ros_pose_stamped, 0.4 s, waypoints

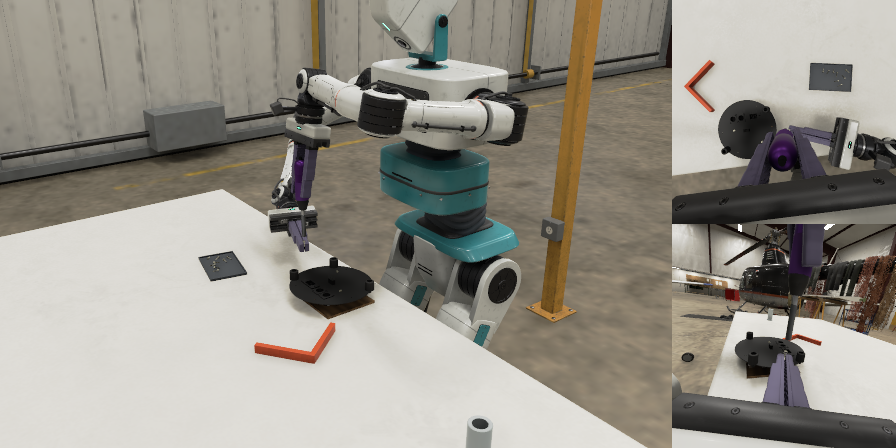R 370 -100 79, 29 95 -14, 96 -29 0, 2. L 381 -80 235, 17 1 -99, 5 -100 0, 33. Base. Camera 1081 1237 751, -48 -79 -38, -85 52 -2
right_pose: {position: {x: 0.3696, y: -0.0996, z: 0.0787}, orientation: {x: -0.607, y: -0.448, z: -0.527, w: 0.391}}
right_gripper: {position: 0.0019}
left_pose: {position: {x: 0.3815, y: -0.0797, z: 0.2347}, orientation: {x: -0.996, y: -0.025, z: -0.085, w: 0.004}}
left_gripper: {position: 0.0334}
base: {forward: 0.0000, left: 0.0000, turn_left: 0.000}

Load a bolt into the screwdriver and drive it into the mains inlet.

right_pose: {position: {x: 0.3695, y: -0.0993, z: 0.0785}, orientation: {x: -0.607, y: -0.448, z: -0.527, w: 0.391}}
right_gripper: {position: 0.0003}
left_pose: {position: {x: 0.3805, y: -0.0890, z: 0.2248}, orientation: {x: -0.996, y: -0.024, z: -0.087, w: 0.000}}
left_gripper: {position: 0.0231}
base: {forward: 0.0000, left: 0.0001, turn_left: 0.000}
